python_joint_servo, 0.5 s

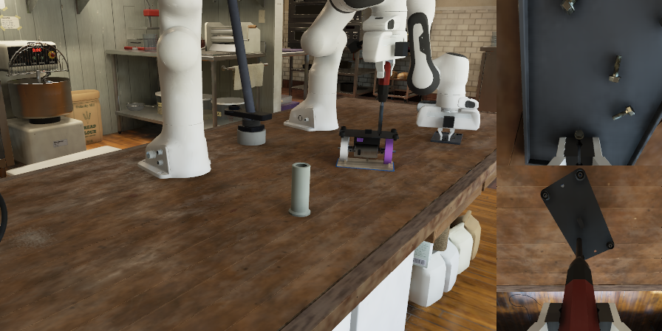R joints 47 4 -4 124 0 52 43, 462 12 269, 1 1 -100, 0 100 1, 27. L joints -7 26 -3 142 6 12 -83, 513 449 15, 0 0 -100, 93 38 0, 2. Camera 974 -1153 396, -62 72 -30, 76 65 0
right.servo_j([0.823, 0.063, -0.077, 2.164, -0.002, 0.903, 0.746])
right.gripper.move(0.027)
left.servo_j([-0.115, 0.460, -0.056, 2.472, 0.108, 0.216, -1.455])
left.gripper.move(0.002)

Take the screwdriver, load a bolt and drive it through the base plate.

right.servo_j([0.823, 0.072, -0.076, 2.170, 0.006, 0.897, 0.742])
right.gripper.move(0.000)
left.gripper.move(0.004)
